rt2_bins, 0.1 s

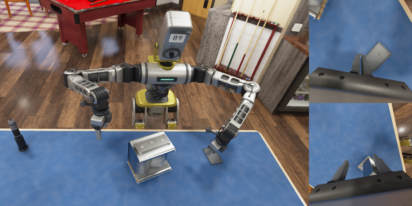R 405 -352 1023, 1 0 -100, -95 30 0, 72. L 432 216 847, -15 -18 -97, -58 81 -7, 6. Base. Camera 1084 -290 1759, -75 18 -63, 15 98 11

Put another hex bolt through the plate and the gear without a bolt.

0 128 128 128 128 128 128 90 129 123 133 118 127 108 255 128 128 128
